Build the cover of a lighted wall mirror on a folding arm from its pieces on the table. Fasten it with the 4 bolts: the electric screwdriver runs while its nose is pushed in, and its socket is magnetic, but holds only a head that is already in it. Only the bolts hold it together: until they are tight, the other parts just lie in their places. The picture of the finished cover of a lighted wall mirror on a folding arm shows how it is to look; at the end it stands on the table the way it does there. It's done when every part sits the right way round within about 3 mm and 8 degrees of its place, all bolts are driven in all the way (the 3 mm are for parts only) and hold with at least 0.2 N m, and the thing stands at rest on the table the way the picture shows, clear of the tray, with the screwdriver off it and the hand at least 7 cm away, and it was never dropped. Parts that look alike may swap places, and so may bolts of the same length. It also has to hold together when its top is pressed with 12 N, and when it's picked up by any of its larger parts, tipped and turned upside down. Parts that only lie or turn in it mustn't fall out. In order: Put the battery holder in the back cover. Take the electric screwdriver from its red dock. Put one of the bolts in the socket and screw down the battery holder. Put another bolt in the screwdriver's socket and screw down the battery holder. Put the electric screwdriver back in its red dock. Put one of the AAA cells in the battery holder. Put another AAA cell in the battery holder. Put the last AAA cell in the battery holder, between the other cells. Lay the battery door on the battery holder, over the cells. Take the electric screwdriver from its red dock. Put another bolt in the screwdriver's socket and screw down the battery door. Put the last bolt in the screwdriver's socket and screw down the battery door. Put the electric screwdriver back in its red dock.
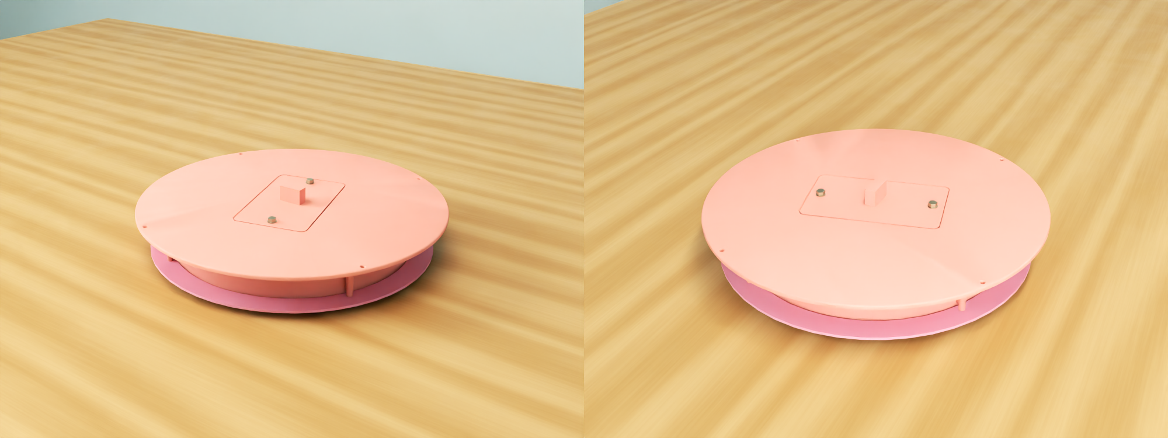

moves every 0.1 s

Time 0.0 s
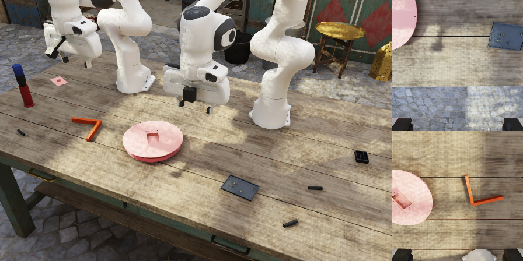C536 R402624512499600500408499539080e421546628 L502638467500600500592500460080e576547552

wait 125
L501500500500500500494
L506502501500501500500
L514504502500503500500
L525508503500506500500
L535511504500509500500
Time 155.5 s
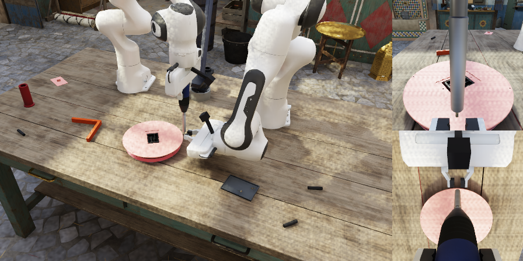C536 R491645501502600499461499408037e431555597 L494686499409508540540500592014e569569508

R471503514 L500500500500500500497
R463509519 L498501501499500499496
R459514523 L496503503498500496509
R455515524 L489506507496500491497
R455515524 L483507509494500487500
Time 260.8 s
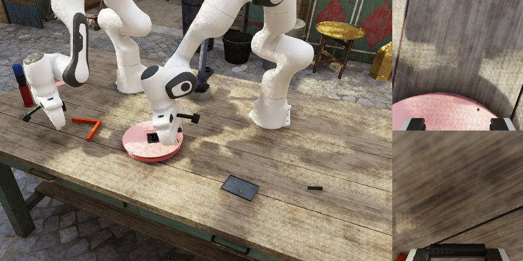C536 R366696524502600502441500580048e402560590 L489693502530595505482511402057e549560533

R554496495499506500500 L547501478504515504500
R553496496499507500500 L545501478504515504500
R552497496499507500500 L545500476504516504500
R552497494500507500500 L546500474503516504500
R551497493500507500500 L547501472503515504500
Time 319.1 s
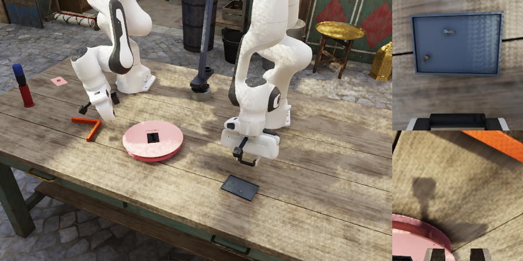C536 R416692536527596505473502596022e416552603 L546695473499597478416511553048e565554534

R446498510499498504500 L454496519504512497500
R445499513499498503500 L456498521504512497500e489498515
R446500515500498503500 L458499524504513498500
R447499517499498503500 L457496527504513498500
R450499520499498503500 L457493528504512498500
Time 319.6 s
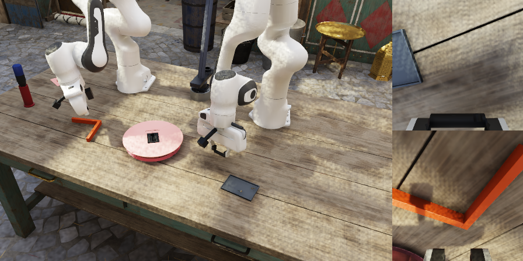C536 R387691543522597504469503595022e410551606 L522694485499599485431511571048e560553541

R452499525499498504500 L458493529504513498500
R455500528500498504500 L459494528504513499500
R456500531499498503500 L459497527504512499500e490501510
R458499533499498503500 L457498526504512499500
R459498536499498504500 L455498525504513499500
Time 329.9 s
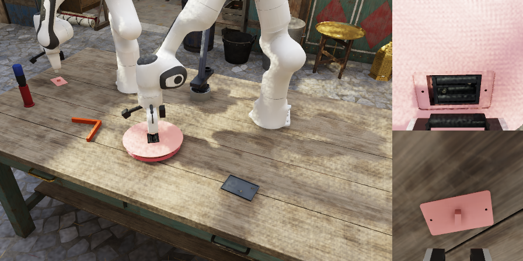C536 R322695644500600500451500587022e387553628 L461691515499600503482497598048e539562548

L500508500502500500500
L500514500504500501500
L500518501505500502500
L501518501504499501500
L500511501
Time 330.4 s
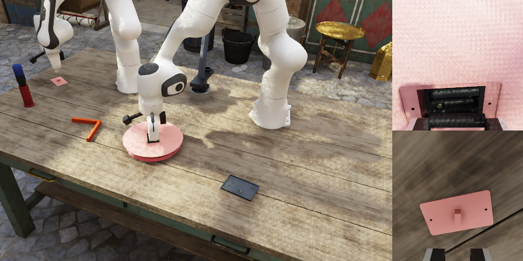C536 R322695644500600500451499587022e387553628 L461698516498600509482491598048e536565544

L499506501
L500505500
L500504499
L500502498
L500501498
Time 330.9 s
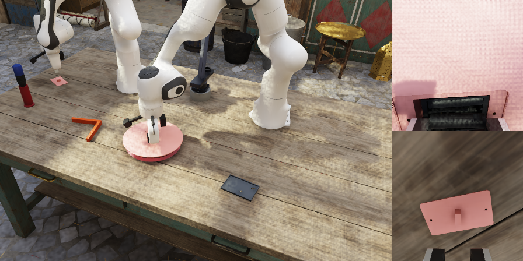C536 R322695644500600500451500587022e387553628 L461701515498600509481490598048e534567544

L501502499498500500500
L500502499496500499500
L500502500495500499500
L500502500496500499500
L501502500496500499500
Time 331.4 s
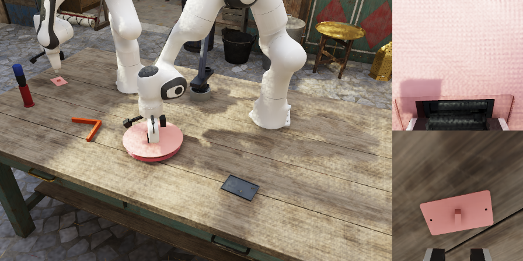C536 R322695644500600500451500587022e387553628 L461702515499600503481497598048e533567546

L501502499
L501501500499500500500
hold
L500500500
hold
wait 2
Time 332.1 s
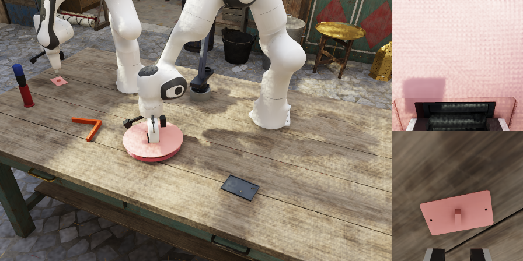C536 R322695644500600500451500587022e387553628 L461702515500600501481499598048e533567546

Le515501459
hold
hold
L499500500
hold
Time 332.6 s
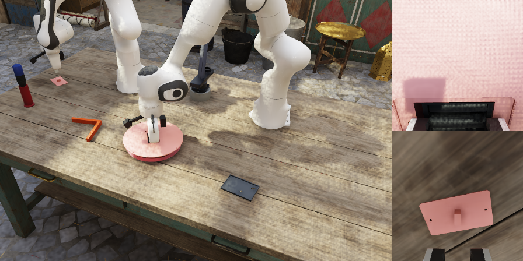C536 R322695644500600500451499587022e387553628 L461702515500600501481499598048e537567536

hold
hold
L500500499500500500514
L500500499500500500505
hold
hold
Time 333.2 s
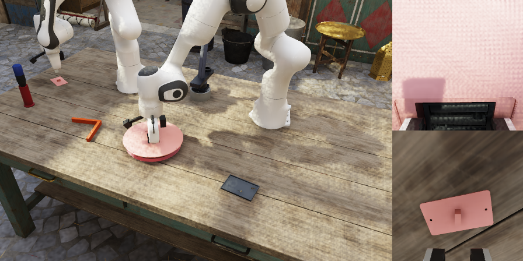C536 R322695644500600500451500587022e387553628 L461702515500600501481499598053e537567536

hold
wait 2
L500497501
L500493501500500500460
L500493500499500501460
L500496499499500503460
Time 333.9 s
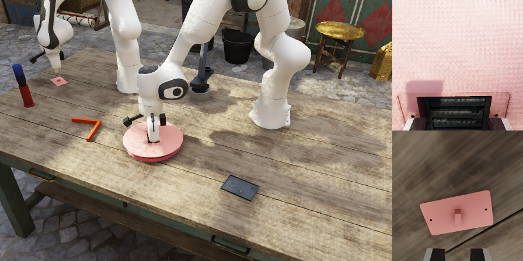C536 R322695644500600500451500587022e387553628 L461700515499600501481499598050e538566537

L499499500499500506460
L497500500498500510464
L497500500497500513500
L497500499497500515500
L497499500497501515500
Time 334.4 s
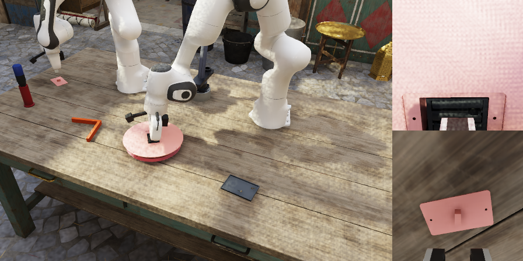C536 R322695644500600500451500587022e387553628 L459700515480598497482500598000e539566536

L497500501497501514500
L497500501498500511500
L499501500499500507500
L499500499499500504500
hold
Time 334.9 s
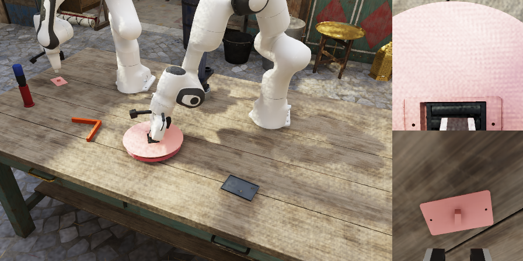C536 R322695644500600500451500587022e387553628 L458700515464593493482500598000e537567535

L500502501
L500505500
L500506500
L500504500
L500503500
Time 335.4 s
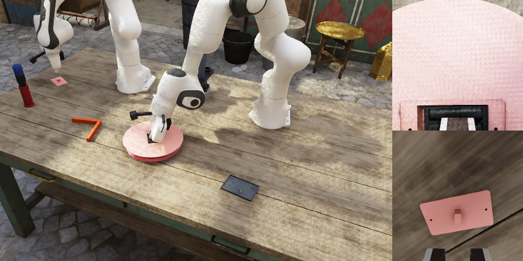C536 R322695644500600500451500587022e387553628 L459701515464593493482500598000e536569535

L500503500
L500504500
hold
L500505500
hold
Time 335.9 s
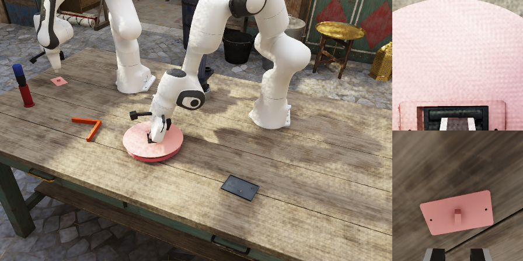C536 R322695644500600500451500587022e387553628 L458702515463593493482500598000e536569535

hold
L499505500
L498505500
L497505500
L498504500
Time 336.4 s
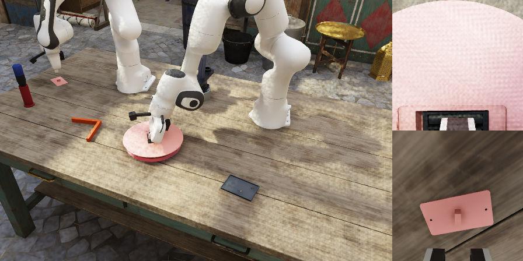C536 R322695644500600500451500587022e387553628 L458702515464593493482500598000e535569535

hold
L499501500
L500499500
L501497500
L503497500
L503499500
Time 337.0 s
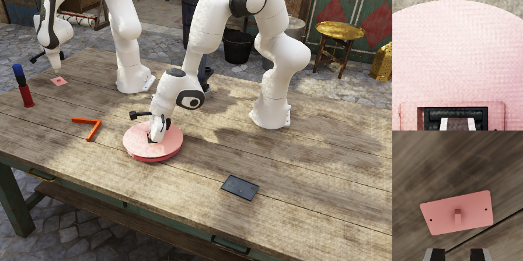C536 R322695644500600500451500587022e387553628 L458701515464593493482500598000e536569535

L501501500
L500502500
L500503500
hold
L500503500
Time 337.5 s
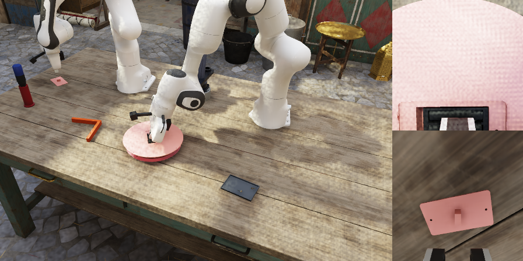C536 R322695644500600500451500587022e387553628 L458702515464593493482500598000e535569535

hold
hold
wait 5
Le497509488
hold
hold
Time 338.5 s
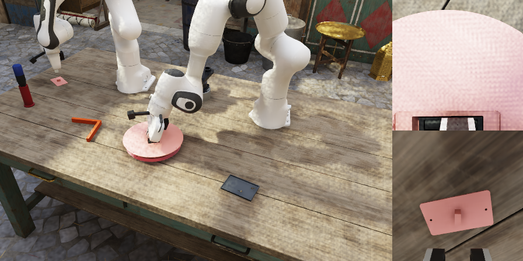C536 R322695644500600500451500587022e387553628 L456701516462592494482499598000e534570534

hold
hold
L504503499
hold
hold
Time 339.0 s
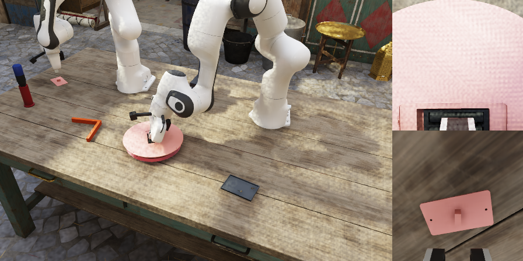C536 R322695644500600500451500587022e387553628 L458702515463593493482500598000e534571533

hold
hold
hold
hold
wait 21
R500501500500500500503
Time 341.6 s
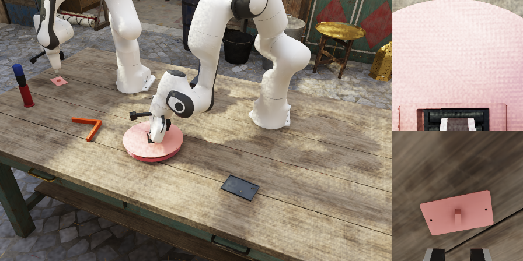C536 R322695644500600500451500587022e387553628 L458702515463593493482500598000e535571532

R500507500
R501515501
R501523501500500500495
R500526500
R500522500
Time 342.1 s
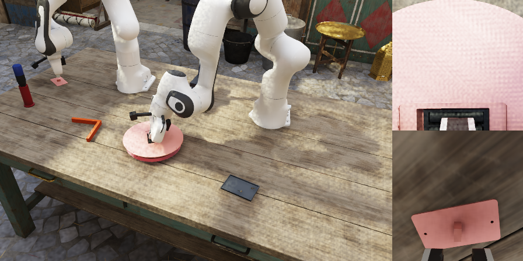C536 R322702644500600500451500587025e378558626 L458702515463593493482500598000e535571532

R500514500500501500506
R499509500
R500508500500500500500
R501507500
R500505500
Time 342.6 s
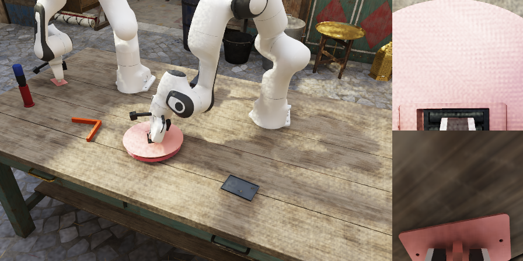C536 R323710644500600500452500587020e372562626 L458702515463593493482500598000e535571532

hold
R500501501500500500480
R500500500
hold
hold
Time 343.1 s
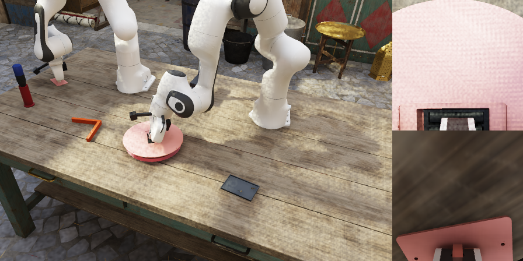C536 R322710644500600500451500587007e371562626 L458702515463593493482500598000e535571532

hold
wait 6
Re501499507
hold
hold
hold
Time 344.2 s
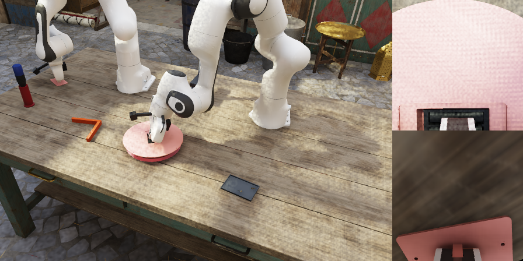C536 R322710644500600500451500587007e371562628 L458702515463593493482500598000e535571532

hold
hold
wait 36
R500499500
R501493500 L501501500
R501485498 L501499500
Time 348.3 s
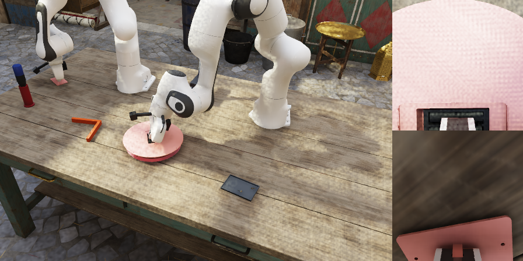C536 R323708644499600500451500587007e372561628 L458702515464593493482500598000e535571532

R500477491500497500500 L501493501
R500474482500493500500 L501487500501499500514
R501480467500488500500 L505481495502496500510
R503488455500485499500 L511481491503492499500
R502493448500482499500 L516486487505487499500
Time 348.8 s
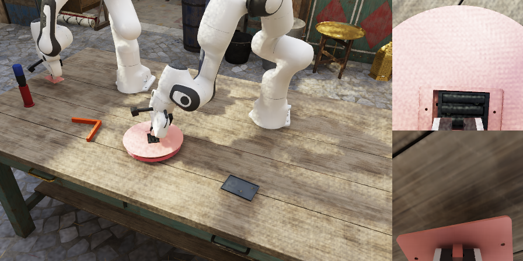C536 R323699628500600500436500577007e385555624 L461694513465593493474497596010e545566527

R502494447500481500500 L520495485506484498500
R506495447500481500500 L522501483506482498500
R510495449499481500500 L522501483506483498500
R513494449499481500500 L522501483507483498500
R516495450499481500500 L522500482506483498500
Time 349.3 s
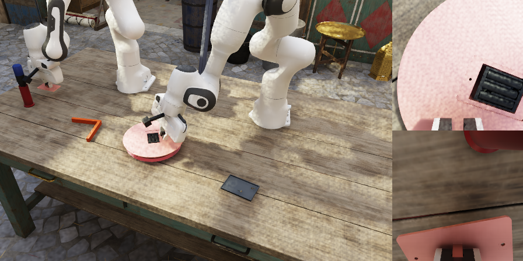C536 R328696601500600501413499549007e390553618 L473694504470595494444488582010e554563524

R522496453499481500500 L522501483506482498500
R528498457499481500500 L522502483506482498500
R532498458500481500500 L523503483506483498500
R534499458500480500500 L523502483505483498500
R533498458501478500500 L522502484505482498500
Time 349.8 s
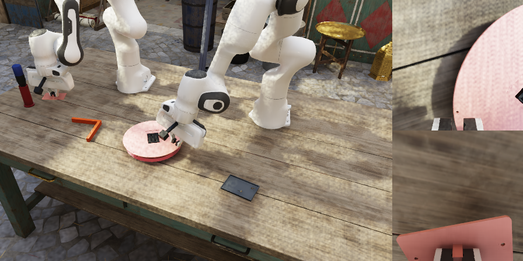C536 R344695578499600500401499516007e397552615 L485695495475597495420483558010e561561521

R533497462500481499500 L520502484505482498500
R534495460499482499500 L521502483504483498500
R534494459499481499500 L522501483504483498500
R535495459500481500500 L522500483504482498500
R537496460500481500500 L522500483504482498500
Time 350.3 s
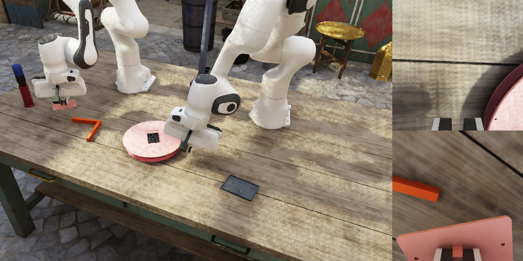C536 R363693557499600500402499481007e403551611 L496696486480598496405482527010e567560520

R539498462500481500500 L523501483504482497500
R541499466500481499500 L523502483504482497500e505497502
R545499473500481499500 L522502483504482498500
R548498479499481500500 L522501483503482498500
R551497484499481500500 L522501482503482497500
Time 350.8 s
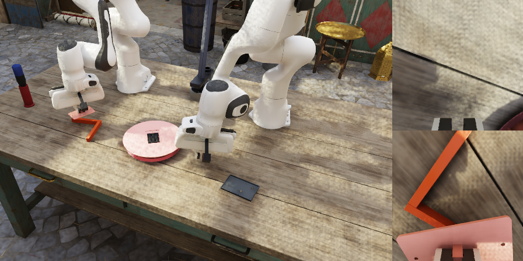C536 R387692542499600500415499448007e408551607 L508696477485599497401485492010e570559521

R552496487499481499500 L521501483503482497500
R553495487500481499500 L521501482502482498500
R552496487500482500500 L521501483502482498500
R552496486500481500500 L522501483502482497500
R552496486500481499500 L523500483502482497500
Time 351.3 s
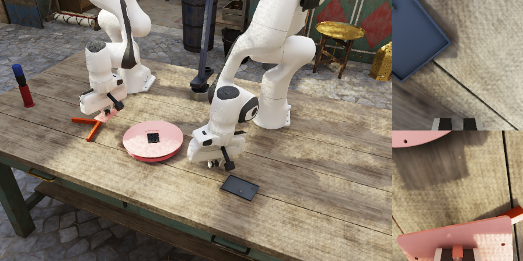C536 R412690536499600499435499424007e416550608 L519697469490599498408490462010e573559520

R552496484500481499500 L522500483502482497500
R551495482500481500500 L521500482501482497500
R549495480500481500500 L520501483501482497500
R547494478500481499500 L521502484502482497500
R547495477500481499500 L521502484502482497500
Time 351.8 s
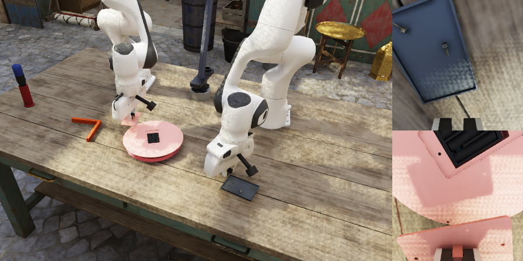C536 R442687525500600500469500405007e420552602 L532698459496600499428497431010e574559519

R546495476500482499500 L521503484501483498500
R542497476500483500500 L519508485501485498500
R535499478499485500500 L516513488501488498500
R524504485499490499500 L509515493
R514507492499495499500 L503512497500498499500
